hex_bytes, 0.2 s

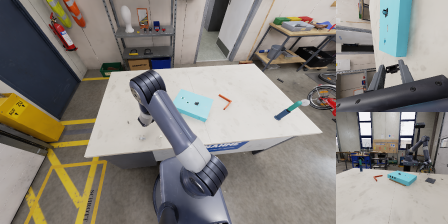R -18 672 521, 54 43 72, 10 82 -56, 32. Base. Head -6 54. Camera 801, 0 81 59, 100 0 0

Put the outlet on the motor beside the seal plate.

8C27C392085A7DB558C24800800800800800
